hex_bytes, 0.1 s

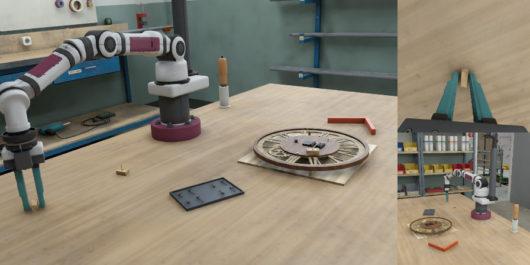R -401 414 806, 0 100 -1, 94 0 34, 21. Camera 428, -2 31 95, 100 6 0

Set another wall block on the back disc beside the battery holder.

800800800800800800FEF
